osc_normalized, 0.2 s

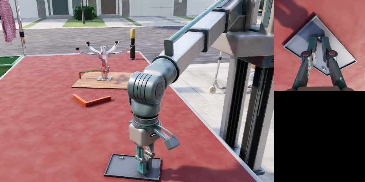R 653 637 24, 0 0 -100, 86 51 0, 9. Base. Camera 783 1169 456, -19 -91 -36, -98 20 0

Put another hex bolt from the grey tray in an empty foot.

[0.002, 0.001, -0.021, 0.000, 0.000, 0.000, 0.80, 0.000, 0.000, 0.000]
